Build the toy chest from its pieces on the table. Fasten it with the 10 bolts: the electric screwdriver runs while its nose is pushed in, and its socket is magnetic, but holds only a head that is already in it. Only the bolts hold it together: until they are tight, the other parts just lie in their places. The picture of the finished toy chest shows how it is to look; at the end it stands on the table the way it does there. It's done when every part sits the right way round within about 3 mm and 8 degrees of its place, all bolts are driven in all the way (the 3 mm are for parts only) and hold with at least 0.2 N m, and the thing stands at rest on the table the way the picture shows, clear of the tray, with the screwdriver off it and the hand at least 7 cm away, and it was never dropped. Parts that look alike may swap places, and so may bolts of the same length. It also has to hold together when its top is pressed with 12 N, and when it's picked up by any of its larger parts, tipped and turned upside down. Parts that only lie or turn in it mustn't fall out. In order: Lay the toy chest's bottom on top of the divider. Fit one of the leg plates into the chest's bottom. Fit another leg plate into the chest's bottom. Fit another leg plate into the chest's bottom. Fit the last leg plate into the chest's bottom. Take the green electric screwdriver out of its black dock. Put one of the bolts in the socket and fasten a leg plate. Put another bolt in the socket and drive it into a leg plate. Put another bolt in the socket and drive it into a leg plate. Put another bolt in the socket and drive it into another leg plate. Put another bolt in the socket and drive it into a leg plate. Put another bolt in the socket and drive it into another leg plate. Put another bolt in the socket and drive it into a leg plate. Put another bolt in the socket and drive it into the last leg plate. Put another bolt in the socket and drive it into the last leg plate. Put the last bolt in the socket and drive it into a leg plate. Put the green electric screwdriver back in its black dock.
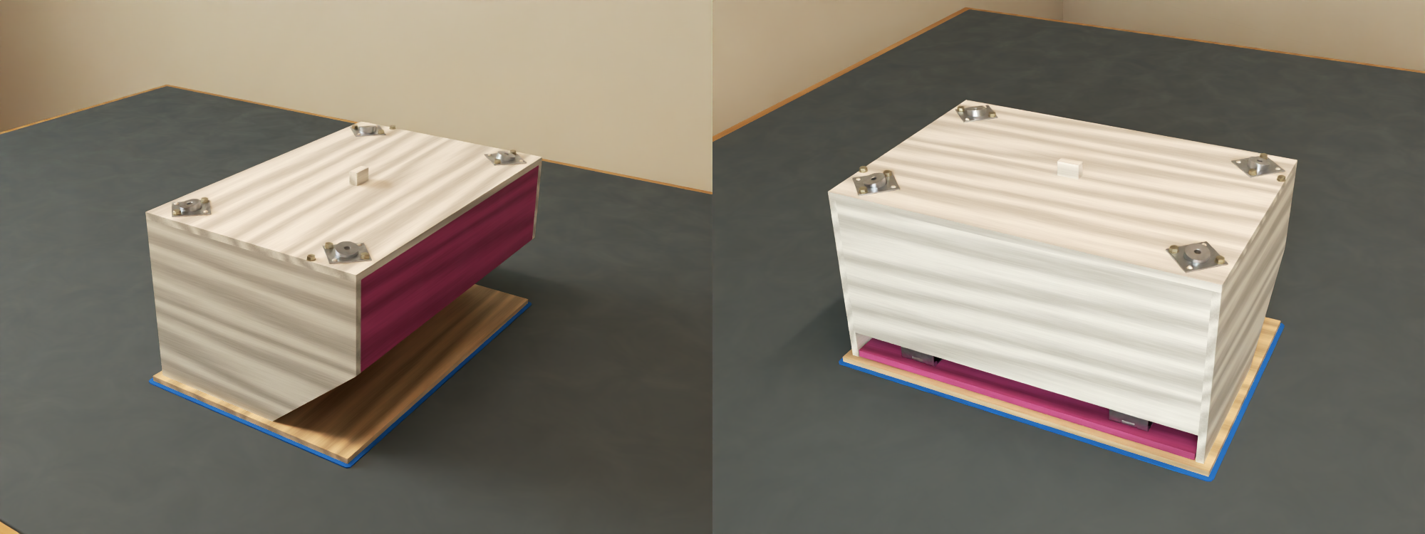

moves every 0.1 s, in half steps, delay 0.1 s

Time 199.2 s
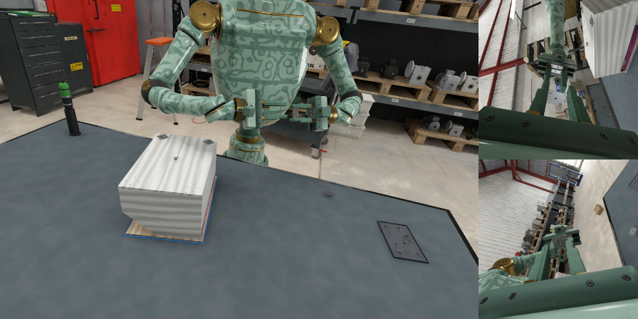C530 R544570448597500523511587452027e435576481 L549571454409488461509587451030e632582539

L484498496
L494500500500500500500
R498498501
hold
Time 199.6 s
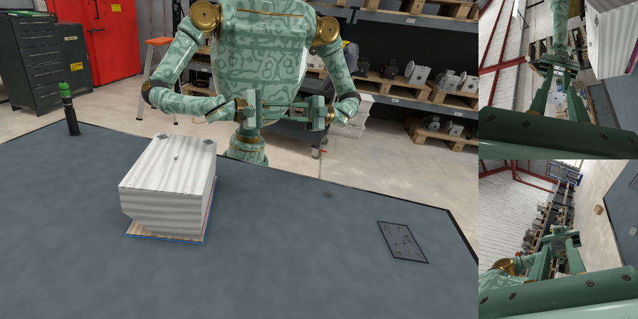C530 R544570448597500523511587452027e435576481 L547571453409487461509587451030e631583538

hold
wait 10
R502500501
R509498503
R518498505
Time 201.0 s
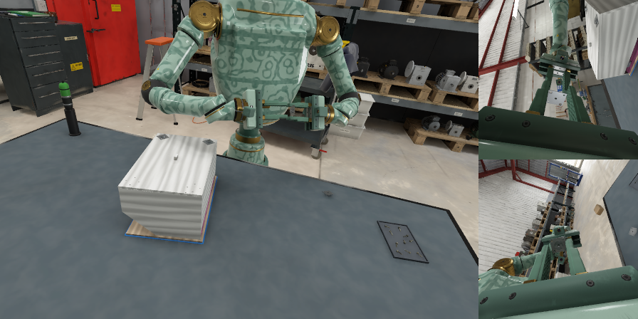C530 R545570448597500523511587452027e435576481 L547571453409487461509587451030e631583538

R521498506
R521498506502500499500
R516498505
R509500503
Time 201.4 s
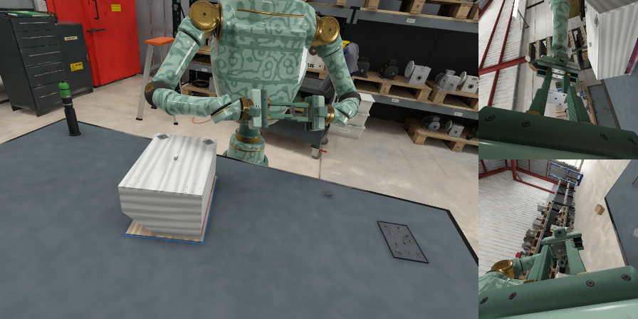C530 R549570449597500523511587453027e438577480 L547571453409487461509587451030e631583538

R505500503
hold
hold
R500500500500500500486
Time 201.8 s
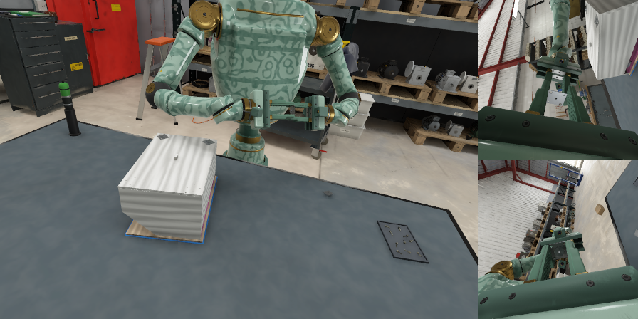C530 R550570449597500523511587453027e438578480 L547571453409487461509587451030e631583538

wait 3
R498498501500500500496
hold
hold
L500500500
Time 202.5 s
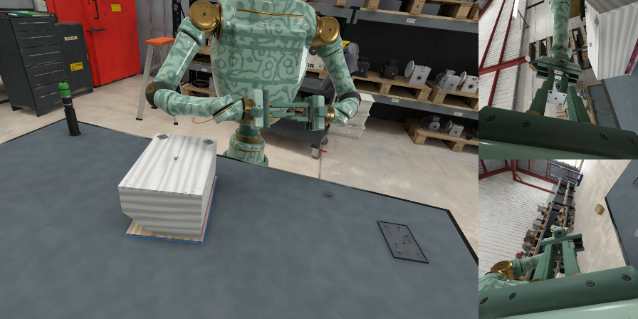C530 R550570449597500523511587452016e438578480 L547571453409487461509587451030e631583538

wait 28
L500500500500500500515
L500500500500500500512
hold
R501500502
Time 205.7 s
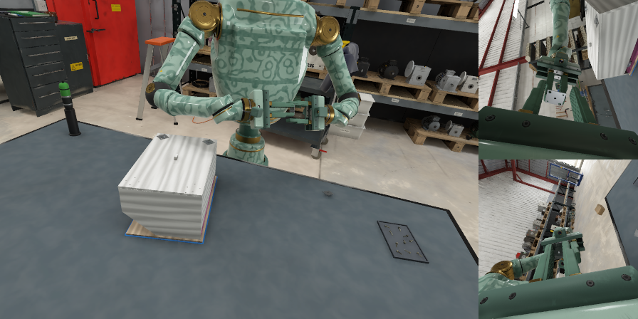C530 R550570449597500523511587453016e438578480 L547571453409487461509587451042e631583538

L501498502
hold
R496500499 L505500503
R487498498 L512502507
R474500489497500505500 L524504509501500498500
R459504481495500516500 L535506512506500492500
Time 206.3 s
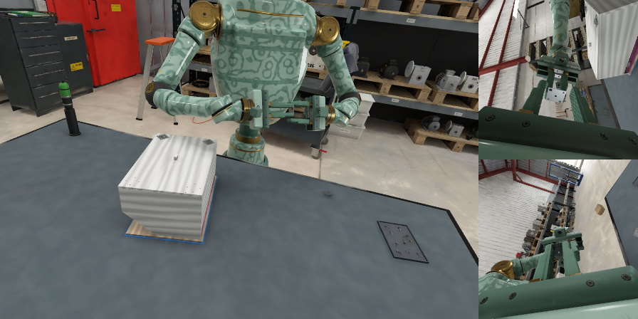C530 R547570448597501523510587452016e436577480 L549572454409488461509587451042e632582540

R446506468494500527500 L545514511512500484500
R442508459493500533500 L552524505518500476500
R441508451492500536500 L553530496520502471500
R440512447493500538500 L555536489524500470500
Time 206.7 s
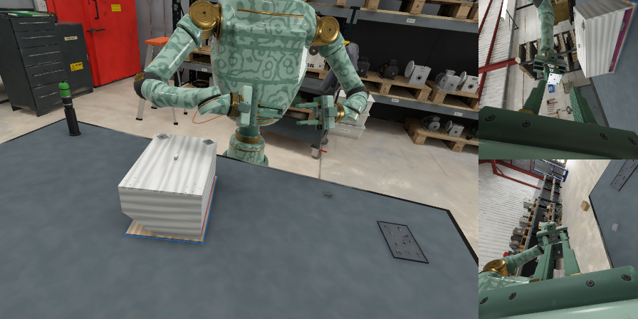C530 R536572441595521522493585448016e427565474 L558575455408504461521589460042e644572540

R439512445493500538500 L554540486524498468500
R441512445490500536500 L549542483524498468500
R443512444490500536500 L549542481524498468500
R444514442493500538500 L549546481524496468500
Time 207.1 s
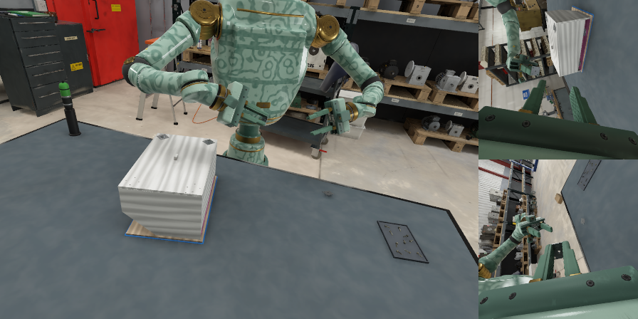C530 R523574430586546520471577443016e424554468 L569584452413531463542588476042e652561535

R444514442493500538500 L547550482521496466500
R445514444490500536500 L542552481521496466500
R444516442490500536500 L540552481521494466500
R444518442493502538500 L538552482523494466500
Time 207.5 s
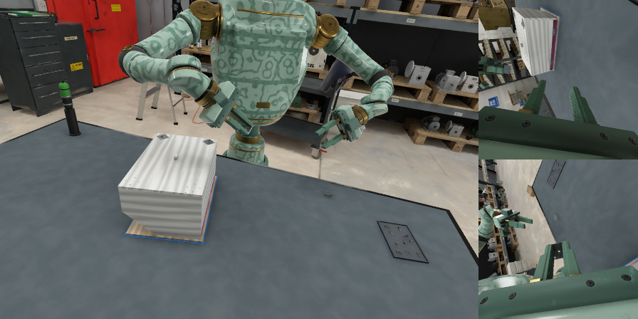C530 R510578415568571516450561439016e426546462 L579596447426560468564576493042e653556528

R444516442493502538500 L538556482521494466500
R446518441491500538500 L536558483521494466500
R446520441490500536500 L531558486521492466500
R447524443490500536500 L530558489519492465500
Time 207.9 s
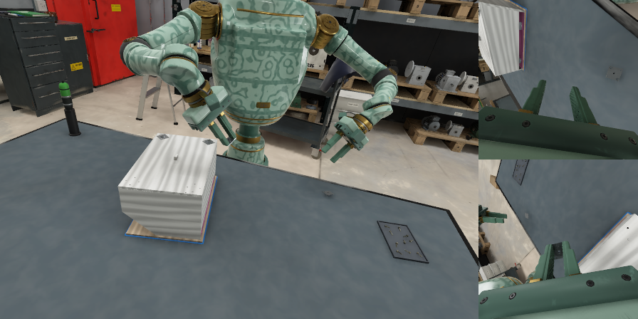C530 R498582403547588511436542436016e432540456 L587609443445580476581558508042e650554519

R446530446491500538500 L527560492519492465500
R448534445491500538500 L525560492519492465500
R453540448490500536500 L523560493519492465500
R457548455490500536500 L519562494517490466500
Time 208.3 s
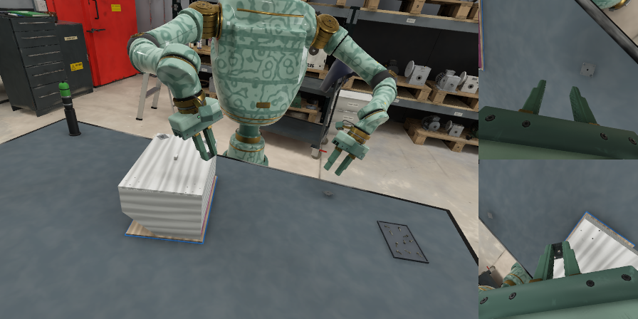C530 R486589391522597506427520434016e440537451 L592622441468594486592535519042e645555510

R465556467490500535500 L518562497517490466500
R479556479490500530500 L515560502517492466500
R491548490494500521500 L511548503513492469500
R497534497497500509500 L507534502509494474500
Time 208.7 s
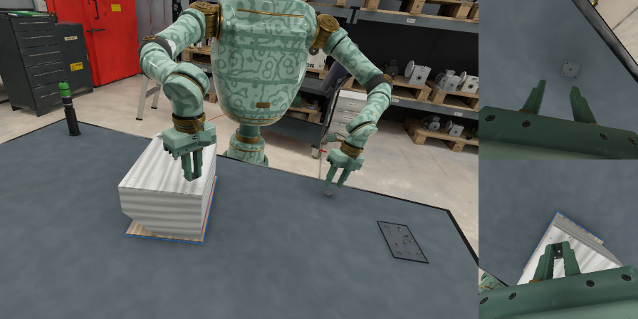C530 R481599385502600501425502434016e448540449 L595634440489599495596512527042e636558502

R502518501 L505520503505496482500
R501510502 L501512502
L500506500
R502504501 L500504500
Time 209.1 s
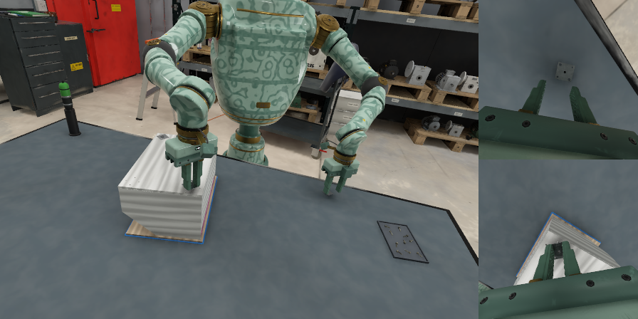C530 R480603385500600500425500434016e448541450 L596638440500600498595501530042e632559499

L499502502
hold
hold
hold
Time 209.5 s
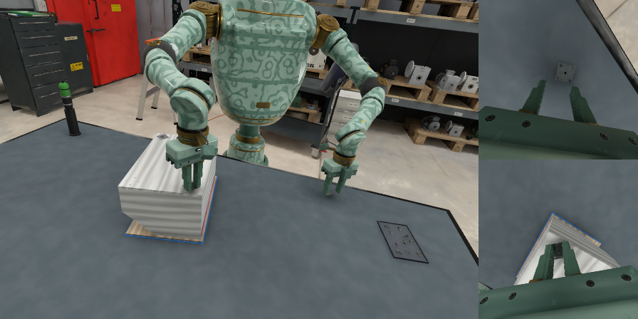C530 R481603385500600500425500434016e449541450 L596639441500600498595501530042e632559500

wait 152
R501500504
R504502507
R507502508
R507504508
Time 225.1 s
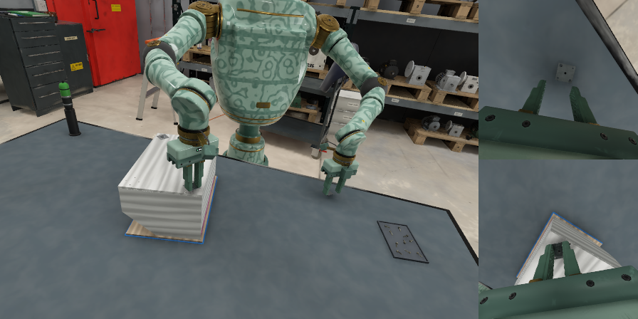C530 R481604386500600500425500434016e448542450 L596639441500600498595501530042e632559500

R506504506
R503506503 L500500500
R501506502
R498504501
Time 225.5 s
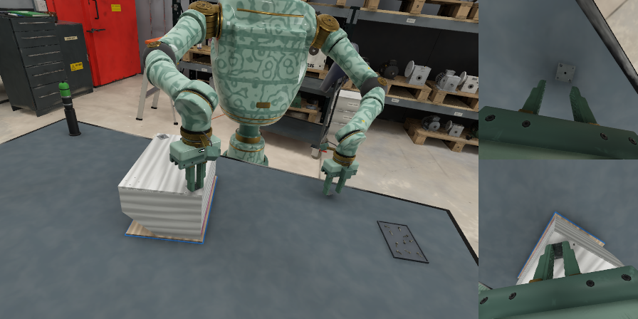C530 R482605387500600500425500434016e448542450 L596639441500600498595501530042e632559499

R498502501
hold
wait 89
L503506503
L504514507
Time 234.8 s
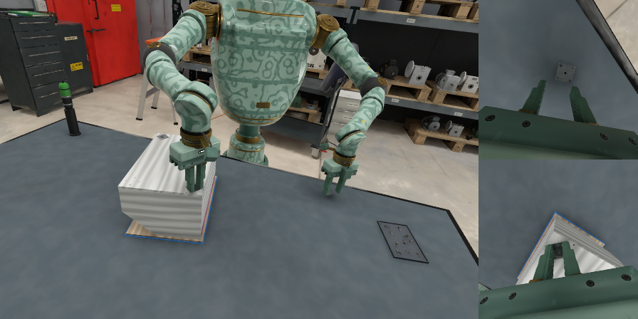C530 R482605387500600500425500434016e448542450 L596640441500600498595501530042e632559500

L507522510
L507524508500500500493
L506520505
L501514504
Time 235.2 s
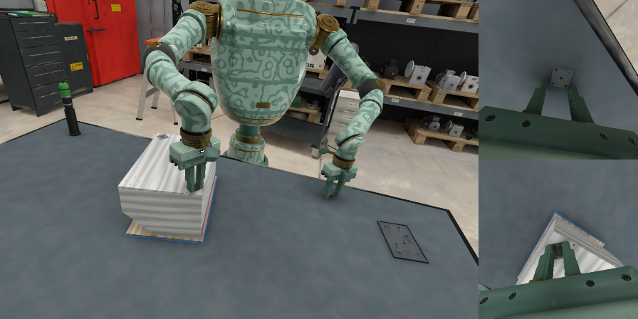C530 R482605387500600500425500434016e448542450 L598645442500600498595501530035e632562501

hold
hold
hold
L500502500500500500497
hold
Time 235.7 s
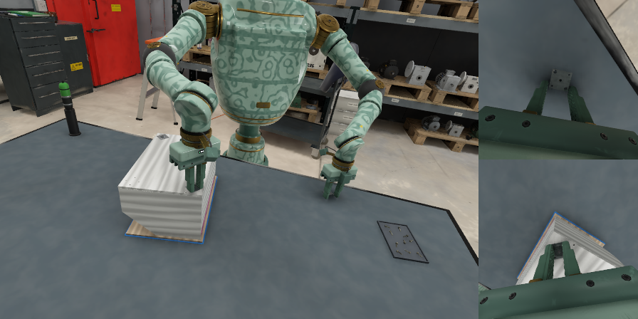C530 R482605387500600500425500434016e448542450 L598645442500600498595501530033e632562501

L500502500500500500497
hold
L500502500500500500494
hold
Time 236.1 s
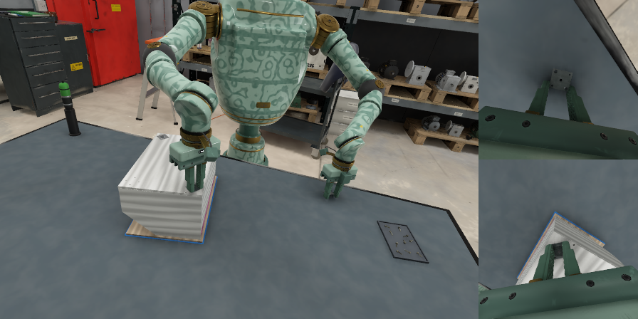C530 R482605387500600500425500434016e448542450 L598645442500600499595501530031e632562501

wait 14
R500500500500500500514
R500500500500500500508
hold
hold
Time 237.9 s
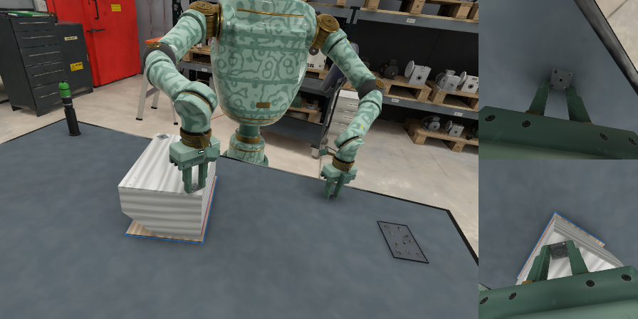C530 R482605387500600500425500434030e448543450 L598645442500600499595501530031e632562501

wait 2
R500500500500500500504
hold
L500496500
L500486500
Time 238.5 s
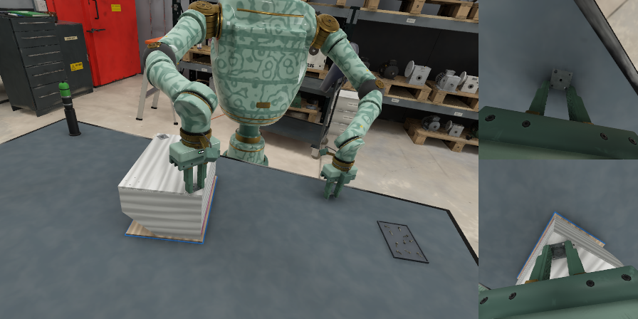C530 R482606387500600500425500434024e448543450 L598645442500600499595501530031e632562501

R501494502 L498472501499502504500
R501484502 L496460499499510511500
R502470501501498496503 L494450500497516518500
R507456504502496487500 L492444502497520524500
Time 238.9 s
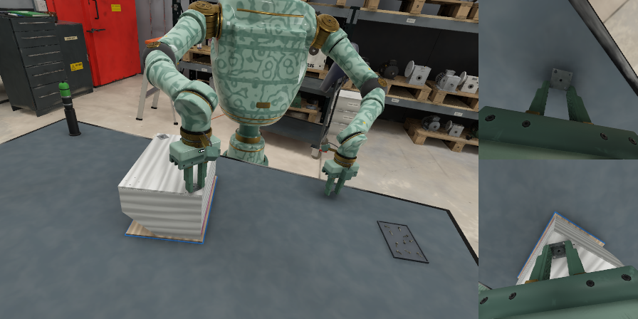C530 R482603387500600500425500434026e447541450 L597639442495600498597506525031e636559503

R515446514506492477500 L490438501496524526500
R525444526507488469500 L488438502494524527500
R534446536506488465500 L486438502492524528500
R541452546506488465500 L484438503490524528500
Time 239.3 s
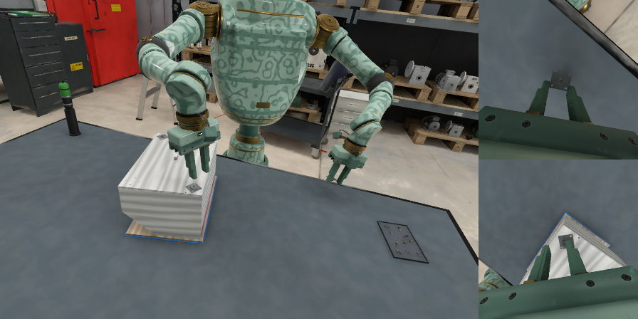C530 R486593390518598504431515430027e440539452 L595626443475597496596525508031e643555507

R547460550506488465500 L482438503490524528500
R548466554505488463500 L480438504490522528500
R551472556505488463500 L478438505487522527500
R551476558503488463500 L476438505485522527500
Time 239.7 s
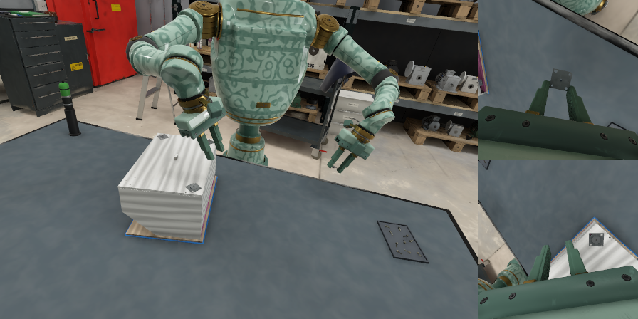C530 R496584401542590509443534425027e433542456 L591612443455589494589544489031e647552512

R552478559503490461500 L476440505485522527500
R553480557501490462500 L472440504483520528500
R553482557501490462500 L470440505483520526500
R553484557501490462500 L468440506481520527500
